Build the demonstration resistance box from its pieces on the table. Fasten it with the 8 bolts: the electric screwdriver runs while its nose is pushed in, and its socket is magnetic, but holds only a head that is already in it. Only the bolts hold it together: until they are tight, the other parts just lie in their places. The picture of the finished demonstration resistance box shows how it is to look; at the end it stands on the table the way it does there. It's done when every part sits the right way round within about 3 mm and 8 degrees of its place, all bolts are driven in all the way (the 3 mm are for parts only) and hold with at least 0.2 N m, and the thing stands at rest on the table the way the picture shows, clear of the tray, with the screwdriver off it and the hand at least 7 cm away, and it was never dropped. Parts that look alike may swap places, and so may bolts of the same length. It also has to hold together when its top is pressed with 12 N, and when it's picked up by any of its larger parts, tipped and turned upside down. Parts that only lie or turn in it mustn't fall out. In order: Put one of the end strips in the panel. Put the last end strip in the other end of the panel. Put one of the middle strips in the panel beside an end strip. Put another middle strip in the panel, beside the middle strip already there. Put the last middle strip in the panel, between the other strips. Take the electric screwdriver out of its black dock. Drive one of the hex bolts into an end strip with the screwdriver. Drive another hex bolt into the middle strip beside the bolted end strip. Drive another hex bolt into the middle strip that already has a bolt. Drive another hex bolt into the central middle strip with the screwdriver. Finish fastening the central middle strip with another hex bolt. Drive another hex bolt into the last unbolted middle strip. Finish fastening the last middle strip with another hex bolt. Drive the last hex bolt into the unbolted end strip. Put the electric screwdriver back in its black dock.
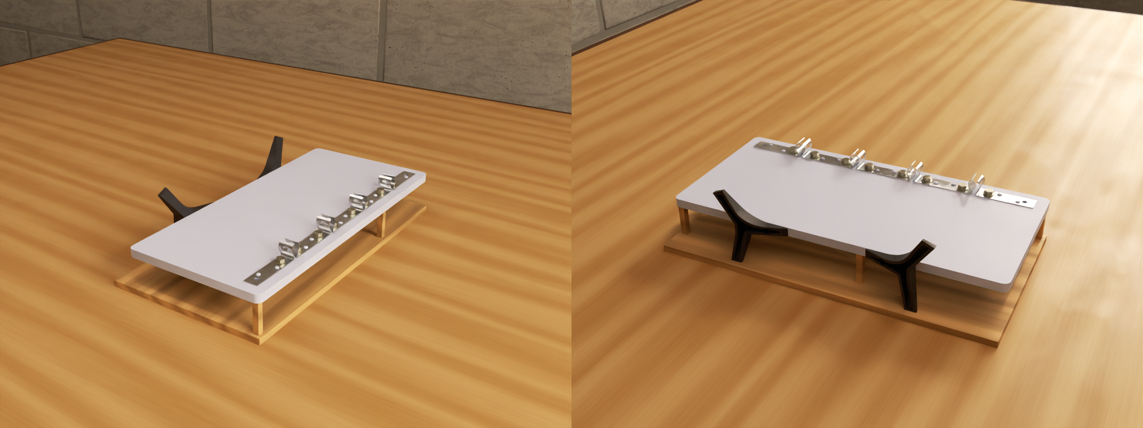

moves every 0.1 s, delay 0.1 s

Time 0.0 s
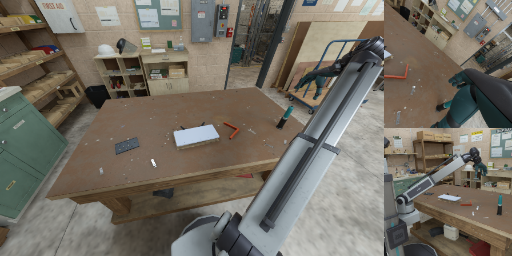C542 R646576403500600500481500598093t515490622i521603619m504605623r487605619l472601598e639539362

R499500501
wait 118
R499498501
R499495501
R499490501
R500484501
R500479501
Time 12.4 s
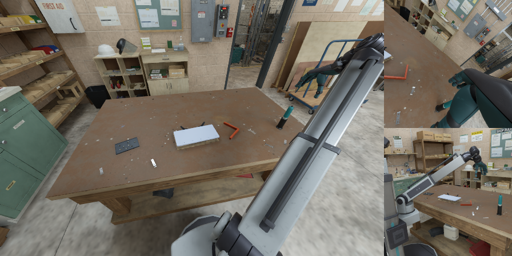C542 R646571403500600500481500598093t515490622i521603619m504605623r487605619l472601598e640535362

R499475501e499474500
R499472501e499469499
R499469501e499466499
R499468501e499464499
R499465501e499461499
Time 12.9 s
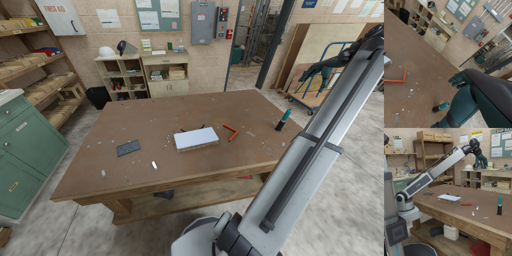C542 R642560404500600500480500598093t515490622i521603619m504605623r487605619l472601598e637524363

R499464502e499460499
R500464502e499459499
R500464501e498459498
R499465501e498460497
R499468501e497462497
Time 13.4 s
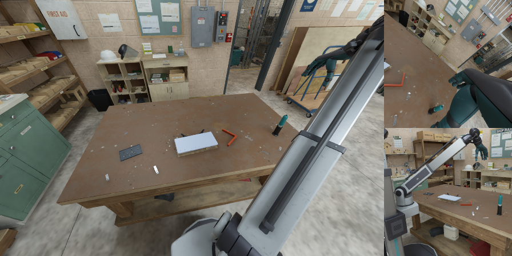C542 R644550398500600500481500598093t515490622i521603619m504605623r487605619l472601598e638515357

R499471502e498464498
R499474502e498467497
R499478502e497471497
R500483501e498476497
R500488501e498481497
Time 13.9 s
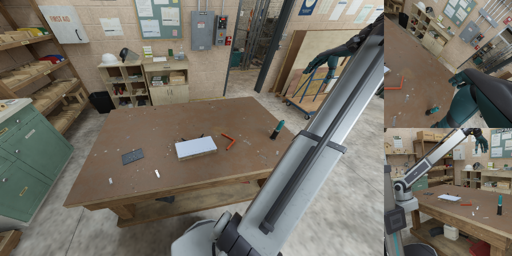C542 R645552402500600500482500598093t515490622i521603619m504605623r487605619l472601598e639517361

R499493501e497486497
R499497502e497491498
Re498494498
Re498496498
Re498497498
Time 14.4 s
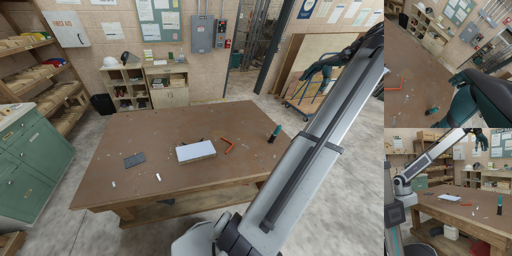C543 R645566401500600500482500598093t515490622i521603619m504605623r487605619l472601598e639529360

Re498496498
Re498495498
Re498496498
R499500501e498496498
hold
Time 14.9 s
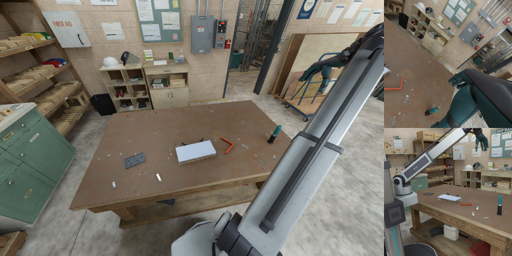C543 R645566401500600500482500598093t515490622i521603619m504605623r487605619l472601598e639530360

R498501502
R496505505
R492508509500499500500
R485517515500497500500
R478524520500497500500
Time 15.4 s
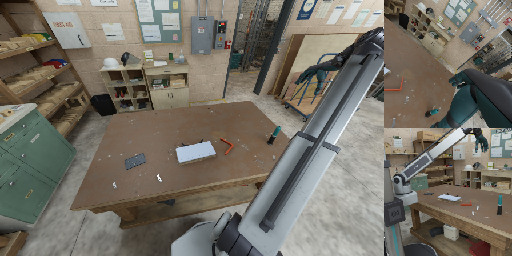C542 R640573408499600500480500598093t515490622i521603619m504605623r487605619l472601598e634536366

R472529524500496501500
R469531525501496501500
R467533525501496501500
R466533523501496500500
R465533521500495500500
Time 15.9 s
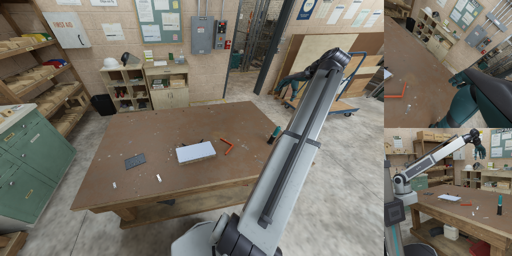C542 R624590420498600501473499596093t515490622i521603619m504605623r487605619l472601598e622552376

R465534520500495501500
R464534518501496501500
R464534516501496501500
R463534514500496500500
R462534514500496500500
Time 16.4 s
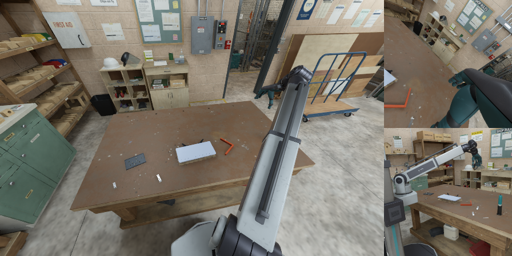C542 R605608429498600501465498594093t515490622i521603619m504605623r487605619l472601598e607568384

R460533512501496501500
R460533510501495501500
R461533508500495500500
R461533506500496500500
R460533504500496500500
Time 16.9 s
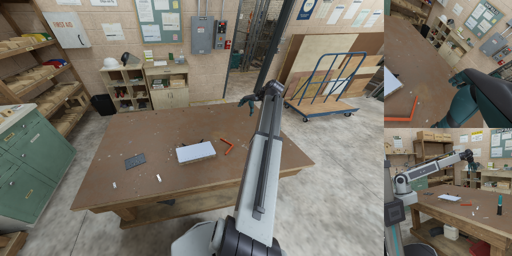C542 R584627434497600501458498591093t515490622i521603619m504605623r487605619l472601598e591584388

R459533502500496500500
R459533500500496500500
R460534498500496500500
R460534497500495500500
R461533495500495500500
